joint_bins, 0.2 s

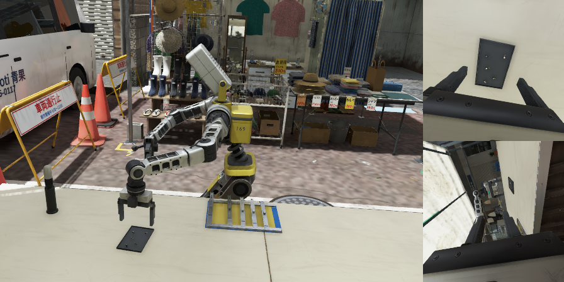R joints 66 14 -93 84 0 26 -25, 391 198 909, -12 99 0, -1 0 -100, 40. L joints 57 86 -63 57 -88 84 -129, 326 676 844, 1 -1 -100, -99 16 -1, 110. Torso joints 339. Base. Camera 17 1840 1608, 3 -94 -34, -100 -5 5

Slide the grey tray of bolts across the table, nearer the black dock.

128 128 128 128 128 128 128 92 118 120 123 118 132 112 129 255 128 128 128 128
